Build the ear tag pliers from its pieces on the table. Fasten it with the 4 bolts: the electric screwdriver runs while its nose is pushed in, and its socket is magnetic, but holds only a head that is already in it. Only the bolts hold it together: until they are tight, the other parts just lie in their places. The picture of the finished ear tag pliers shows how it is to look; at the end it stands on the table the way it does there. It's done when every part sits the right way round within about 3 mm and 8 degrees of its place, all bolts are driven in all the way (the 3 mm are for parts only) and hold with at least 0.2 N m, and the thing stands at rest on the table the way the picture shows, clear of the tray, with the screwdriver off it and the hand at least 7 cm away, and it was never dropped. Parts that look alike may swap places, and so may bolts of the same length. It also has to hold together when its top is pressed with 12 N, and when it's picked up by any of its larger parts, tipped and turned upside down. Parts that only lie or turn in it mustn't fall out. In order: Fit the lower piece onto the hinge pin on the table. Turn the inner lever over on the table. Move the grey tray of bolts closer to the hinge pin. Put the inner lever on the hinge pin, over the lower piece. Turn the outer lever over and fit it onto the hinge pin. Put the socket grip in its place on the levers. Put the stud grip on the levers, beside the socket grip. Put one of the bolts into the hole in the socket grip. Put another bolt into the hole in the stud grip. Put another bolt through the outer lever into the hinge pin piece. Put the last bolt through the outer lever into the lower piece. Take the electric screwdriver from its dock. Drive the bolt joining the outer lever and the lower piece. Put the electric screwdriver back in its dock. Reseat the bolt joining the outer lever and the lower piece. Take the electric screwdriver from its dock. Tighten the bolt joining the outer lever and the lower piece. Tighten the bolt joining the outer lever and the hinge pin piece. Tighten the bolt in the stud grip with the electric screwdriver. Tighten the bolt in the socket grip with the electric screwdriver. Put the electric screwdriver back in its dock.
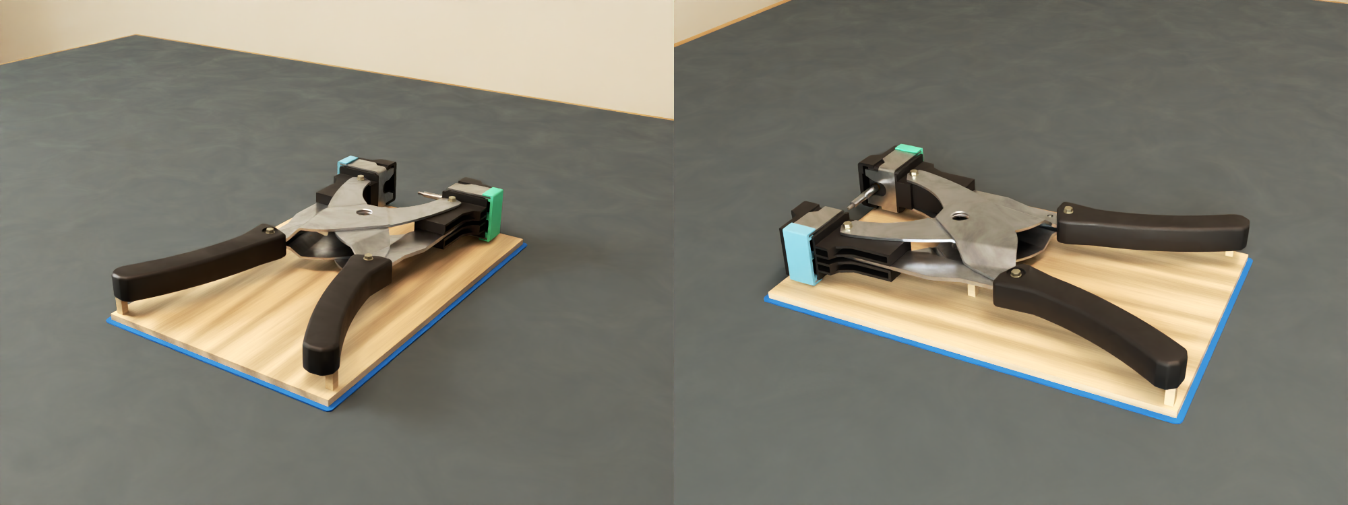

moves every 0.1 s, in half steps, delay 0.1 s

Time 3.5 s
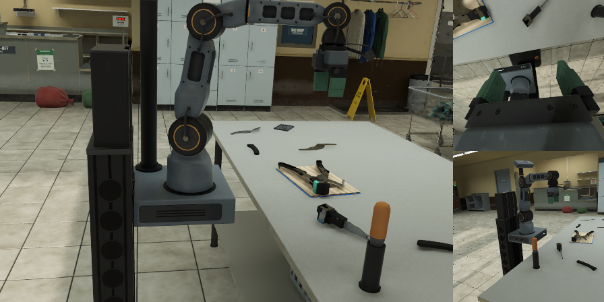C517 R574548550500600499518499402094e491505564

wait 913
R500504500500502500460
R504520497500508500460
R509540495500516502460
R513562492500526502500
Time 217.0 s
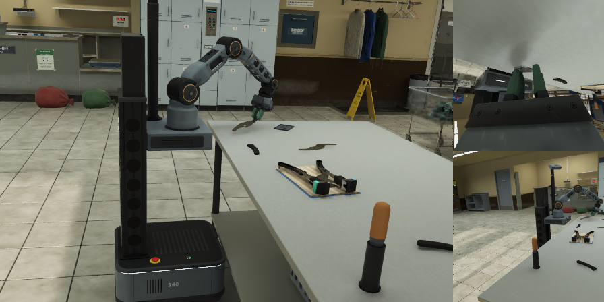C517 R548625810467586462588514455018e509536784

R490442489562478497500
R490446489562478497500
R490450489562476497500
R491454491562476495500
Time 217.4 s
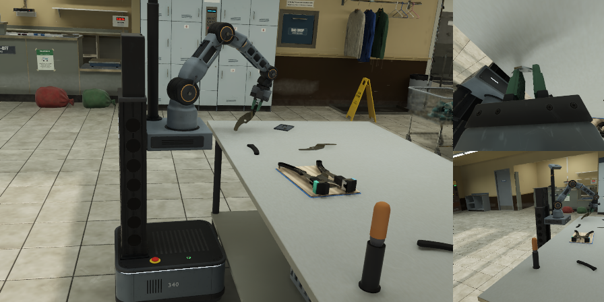C517 R546613808472596499594527479018e500520770

R491460491562476495500
R492464489562476497500
R492470489562476497500
R490476489564476497500
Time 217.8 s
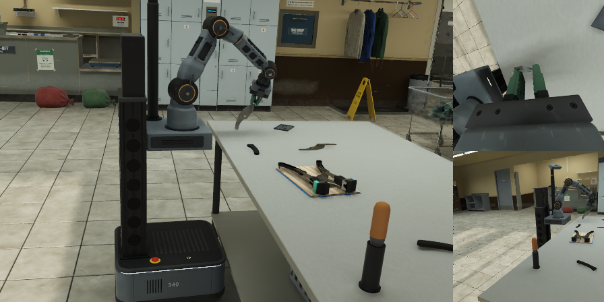C517 R544605806472589536596527509018e494513760

R488486488564476497500
R490494487562476497500
R490506487558478495500
R490514487552482496500
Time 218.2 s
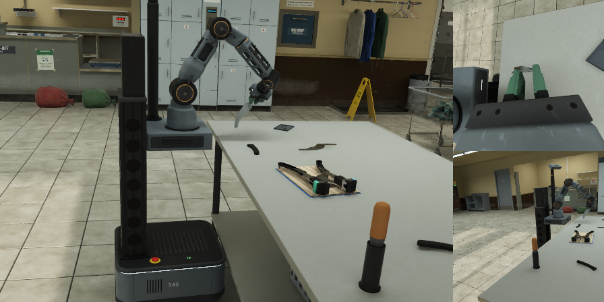C517 R541601803463562569592513538018e497514754

R494522487538486498500
R500526484526490498500
R507526479512494498500
R514526470500498498500
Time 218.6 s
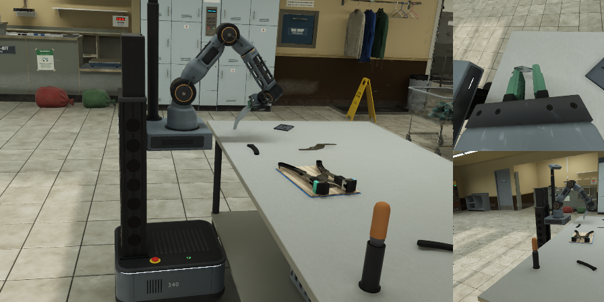C517 R541606800457543579588501548018e506520752

R520528461487500494500
R522534454476500487500
R525538454463500479500
R527542451452500475500
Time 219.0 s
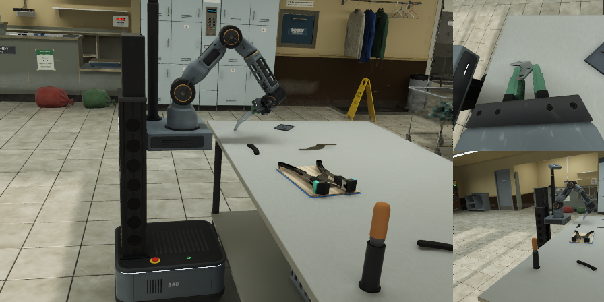C517 R545612791459554574588500548018e510522750

R527546453445500470500
R525548454441500468500
R520552459436500467500
R517554463436500467500
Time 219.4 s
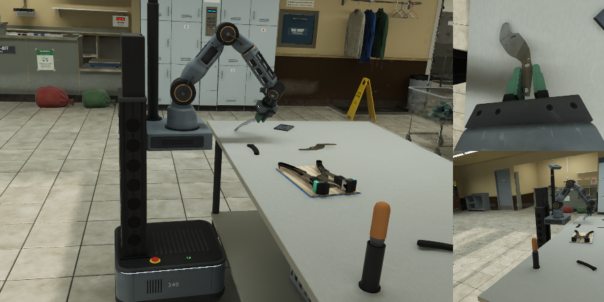C517 R551622781474584547588501548018e506519750

R514554472443500470500
R513552478447500471500
R510546484458500478500
R508538489471500482500
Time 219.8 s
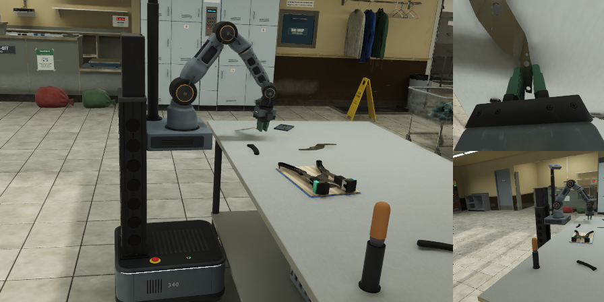C517 R554633776493599511588501548018e504518756

R505534493484500488500
R503530495491500495500
R502522498
R502516498
